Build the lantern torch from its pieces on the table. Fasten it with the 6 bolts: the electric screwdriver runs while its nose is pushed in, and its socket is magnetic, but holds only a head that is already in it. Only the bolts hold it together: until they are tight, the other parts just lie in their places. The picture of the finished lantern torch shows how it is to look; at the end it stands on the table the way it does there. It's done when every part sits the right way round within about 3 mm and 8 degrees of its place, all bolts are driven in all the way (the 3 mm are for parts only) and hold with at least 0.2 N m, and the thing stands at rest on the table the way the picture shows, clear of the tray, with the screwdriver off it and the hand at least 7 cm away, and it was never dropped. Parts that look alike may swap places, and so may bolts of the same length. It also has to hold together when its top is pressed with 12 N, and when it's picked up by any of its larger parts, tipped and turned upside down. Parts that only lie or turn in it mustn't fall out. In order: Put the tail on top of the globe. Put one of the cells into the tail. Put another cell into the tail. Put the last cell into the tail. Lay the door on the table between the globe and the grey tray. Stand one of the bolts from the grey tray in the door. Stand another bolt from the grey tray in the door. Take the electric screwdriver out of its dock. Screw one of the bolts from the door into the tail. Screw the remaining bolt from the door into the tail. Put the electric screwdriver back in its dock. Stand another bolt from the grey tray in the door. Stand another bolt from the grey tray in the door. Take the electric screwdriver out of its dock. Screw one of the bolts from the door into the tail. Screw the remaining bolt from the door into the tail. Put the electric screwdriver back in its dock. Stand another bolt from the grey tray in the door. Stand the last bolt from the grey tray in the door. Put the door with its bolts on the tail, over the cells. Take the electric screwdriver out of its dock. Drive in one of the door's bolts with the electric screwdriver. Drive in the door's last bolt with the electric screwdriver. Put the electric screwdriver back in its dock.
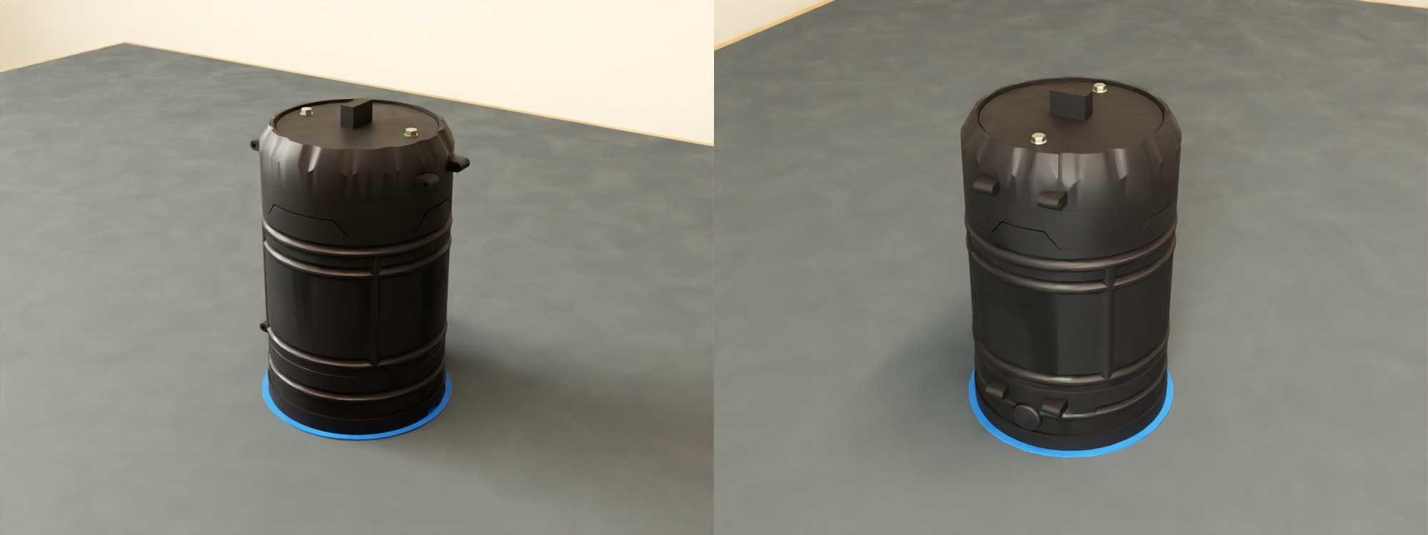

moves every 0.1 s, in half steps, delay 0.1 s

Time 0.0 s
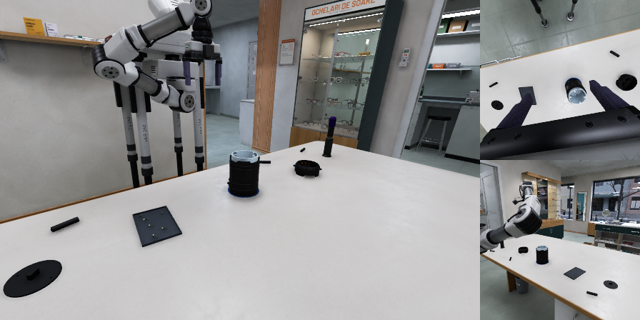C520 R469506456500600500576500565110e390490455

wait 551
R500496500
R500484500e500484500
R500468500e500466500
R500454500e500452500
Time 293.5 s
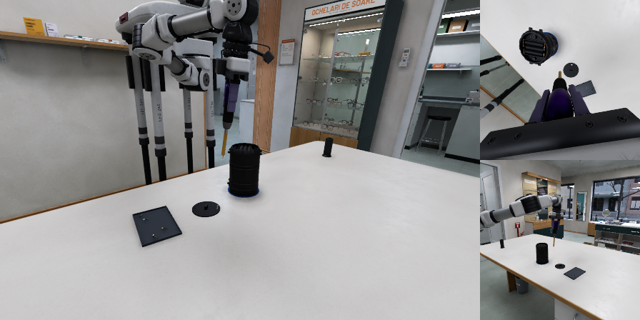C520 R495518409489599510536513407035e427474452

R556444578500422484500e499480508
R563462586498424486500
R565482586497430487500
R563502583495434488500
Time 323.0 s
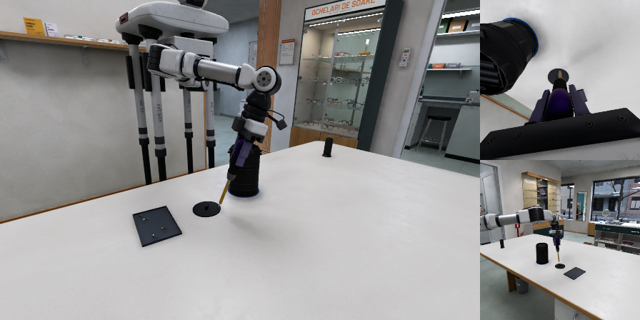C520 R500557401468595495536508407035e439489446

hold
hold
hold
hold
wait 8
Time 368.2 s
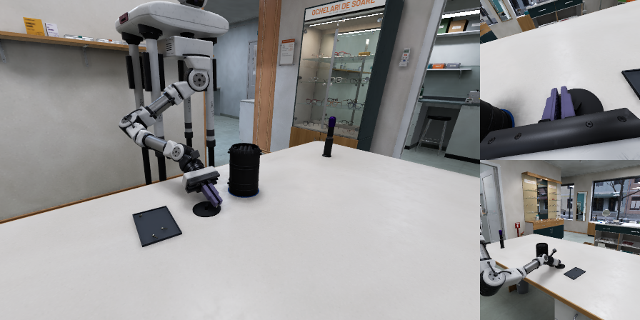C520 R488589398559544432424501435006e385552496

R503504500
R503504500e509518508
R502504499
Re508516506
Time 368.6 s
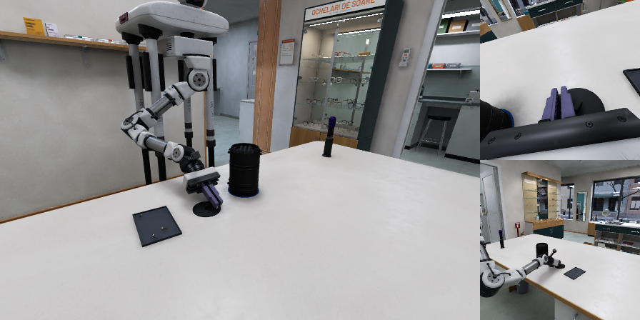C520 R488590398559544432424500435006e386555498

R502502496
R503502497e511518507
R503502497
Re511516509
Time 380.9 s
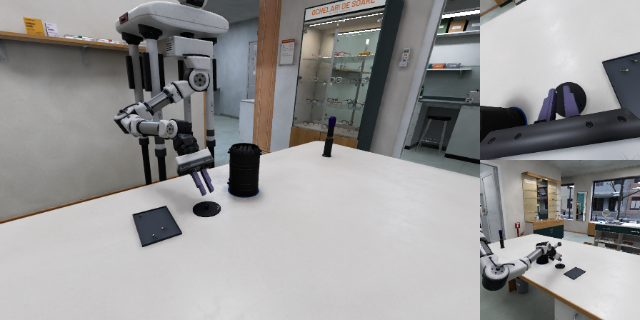C520 R475581398543575450416513448017e382541488

R395500469551520523500
R396500470548522525500
R395498469546524526500
R396498470546524529500
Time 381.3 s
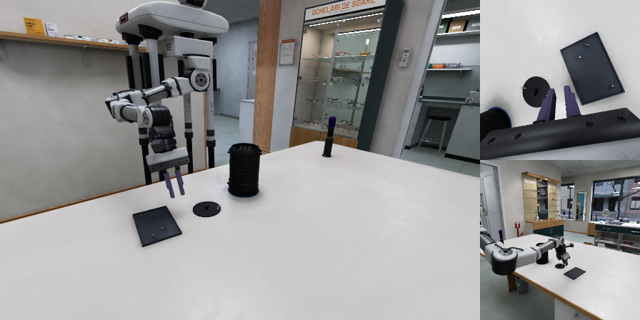C520 R456581392526592471408514463017e382529480

R400498472543524529500
R414514476536522527500
R432530482527518522500
R460542490514510514500
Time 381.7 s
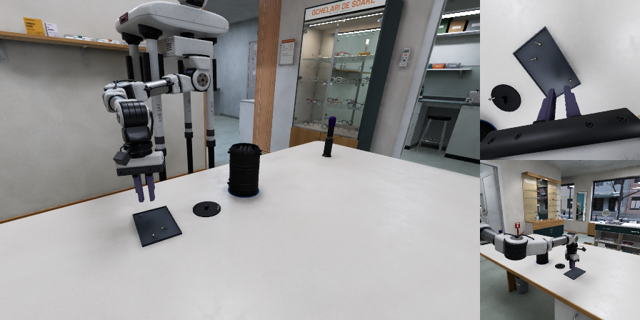C520 R437583387505600496402504482017e389518469

R480540496
R494526500
hold
hold
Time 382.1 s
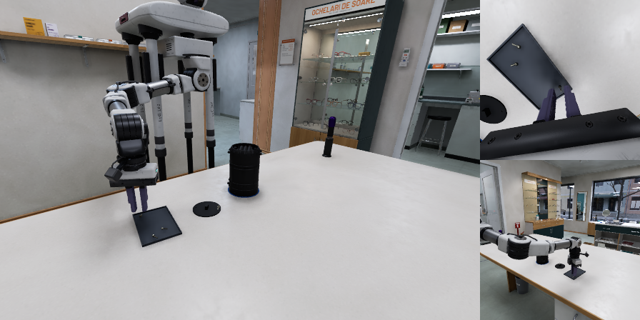C520 R434589386501600500401501484017e392519467

hold
R500502500501500502500
hold
R502500499
hold
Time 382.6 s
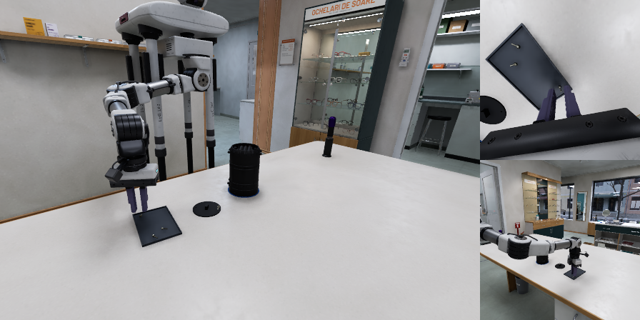C520 R434589386500600500401500484017e393519466

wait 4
R500502500500502500500
R498506501500504500500
R498510501
R501514502
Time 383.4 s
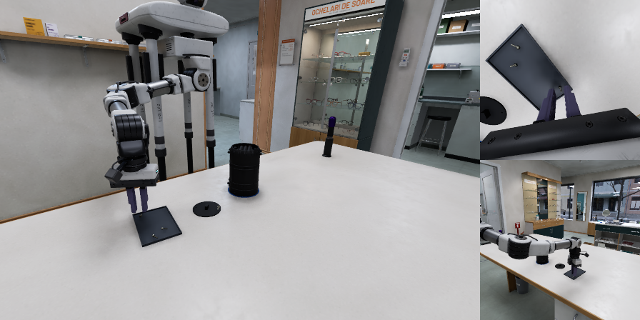C520 R434589386500600500401500486017e393519466

R501516502
R500514500
R499510498
R500506497
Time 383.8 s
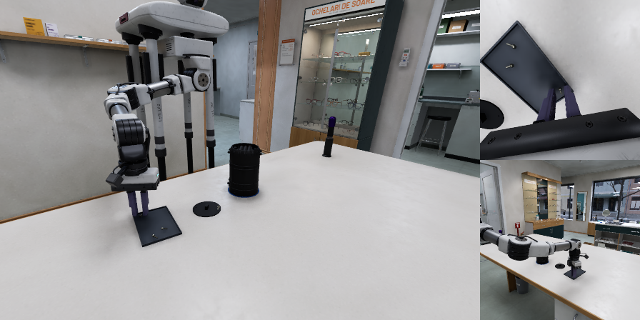C520 R434592386500600500401500486017e393521466

R502504499
hold
R500502500500500500497
hold
hold
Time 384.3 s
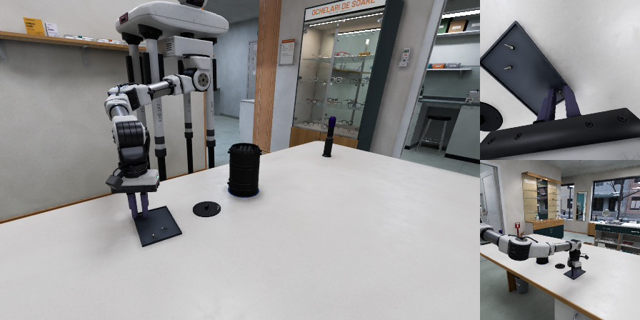C520 R434593386500600500401500486017e393521466

hold
R503500500499500498497
hold
R500500500500500500497
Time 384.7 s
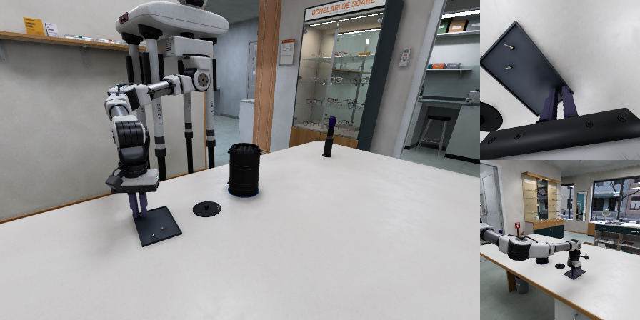C520 R434593386500600500401500486011e393521466

hold
R500500500500500500497
hold
hold
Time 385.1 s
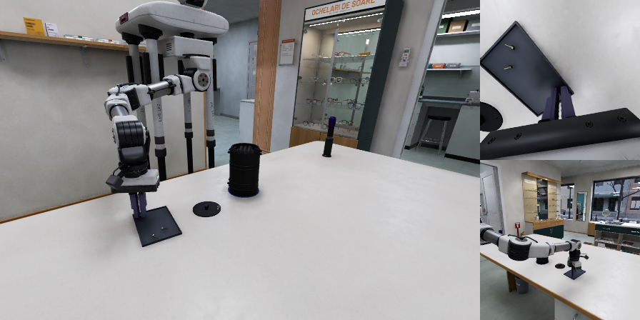C520 R434593386500600500401500486006e393521466

hold
R501500502
R513498502
R524498503
R520500502
R508502501
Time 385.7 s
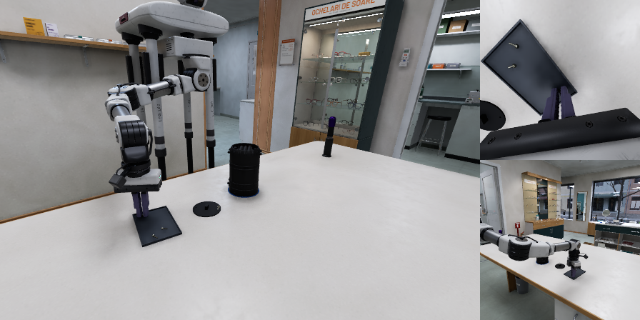C520 R436593386500600500401500486006e394521466

hold
R500500500502500499506
R500500500
R500500500500500500500
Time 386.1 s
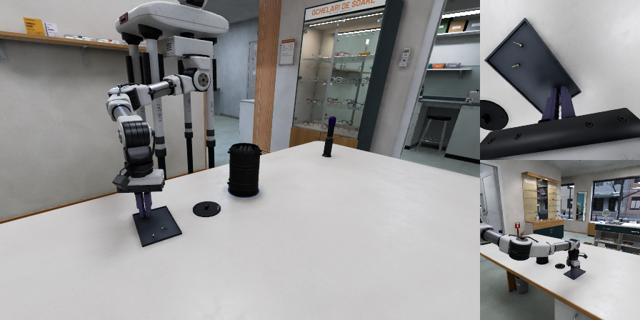C520 R437593386500600500401500486006e394521466

hold
hold
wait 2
R500502497
R500504494
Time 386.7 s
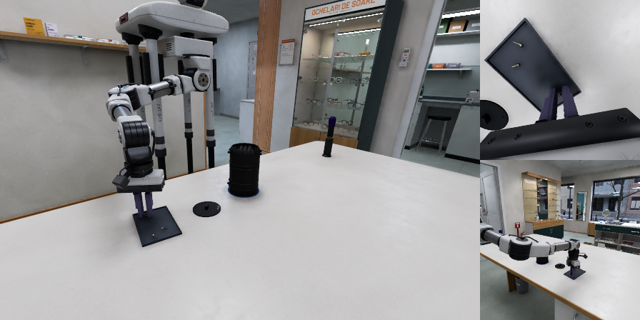C520 R437593386500600500401500486012e394521466

R502504493
R502504493
hold
hold
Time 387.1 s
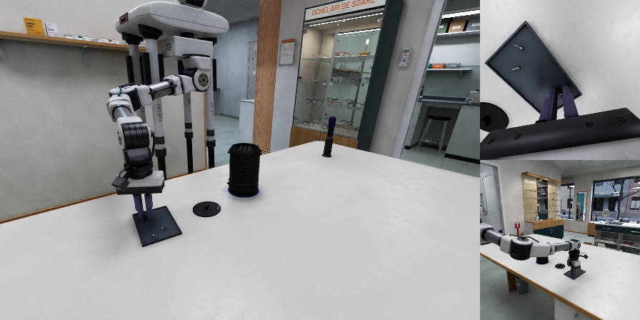C520 R437594385500600500401500486012e395522465

hold
R500500500500500500497
hold
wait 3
R500500500500500500497
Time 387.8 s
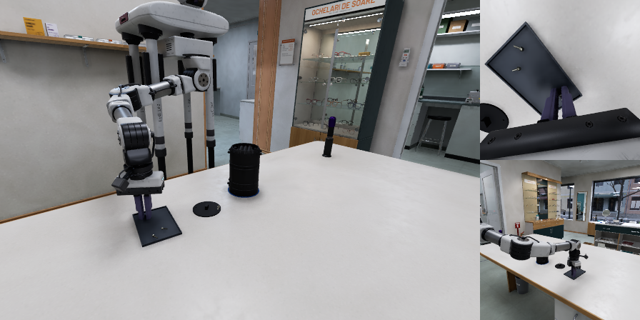C520 R437594385500600500401500486008e396522465

hold
hold
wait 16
Re500488497
Re499474493
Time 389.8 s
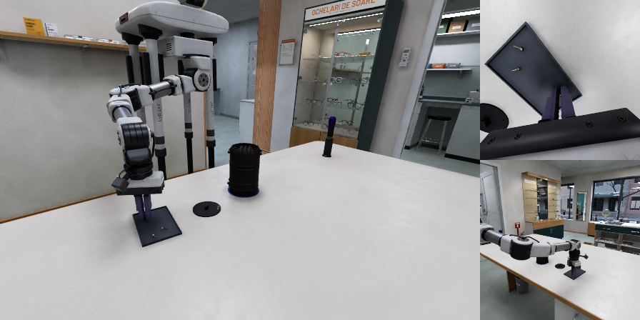C520 R437594385500600500401500486006e396522465

R502498499499500498500e495466497
R503484497489494491500
R510468497477486483500
R525454505464476473500
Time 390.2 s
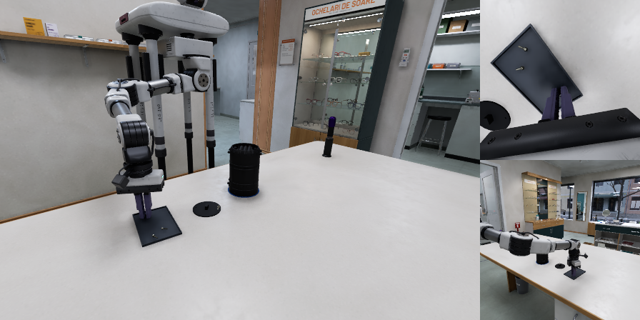C520 R438592384504600495401503484006e394517465

R544450515452470468500
R560456528445468466500
R572464538440468467500
R580472545436470468500
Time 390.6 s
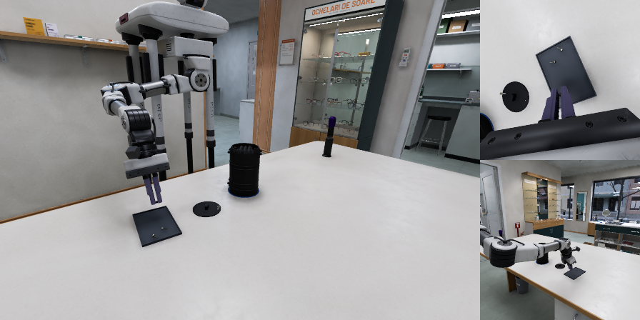C520 R447583388529589466409514461006e380520480

R583480548433472471500
R581488549433476473500
R573498543435480476500
R558524524452486483500
